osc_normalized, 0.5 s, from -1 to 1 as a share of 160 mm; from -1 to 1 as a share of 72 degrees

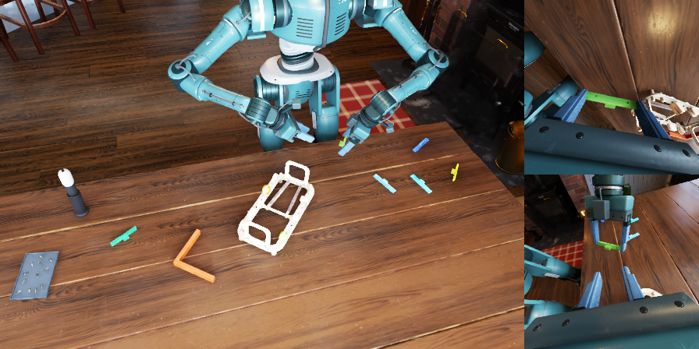R 416 -137 206, 0 79 -61, 100 0 0, 36. L 415 6 134, -23 -35 -91, 83 -55 0, 85. Base. Camera 1345 -575 1074, -66 21 -72, 27 96 2

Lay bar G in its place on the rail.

[0.003, 0.370, -0.085, 0.000, 0.000, 0.000, 0.35, 0.000, -0.023, 0.123, -0.302, 0.100, 0.373, -0.36, 0.000, 0.000, 0.000]
